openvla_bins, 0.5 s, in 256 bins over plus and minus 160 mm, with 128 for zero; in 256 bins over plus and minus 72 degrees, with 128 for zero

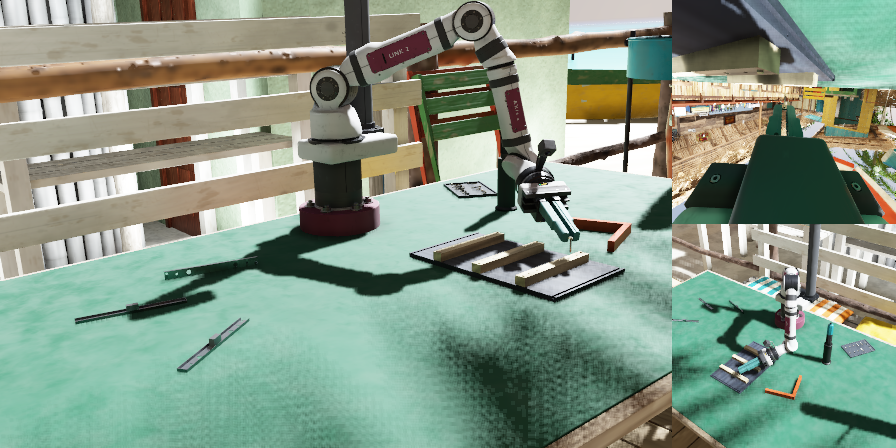R 377 15 1141, 9 53 -84, 100 -8 6, 6. Camera 396, -5 -96 -26

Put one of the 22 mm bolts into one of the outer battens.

128 131 129 128 128 128 0
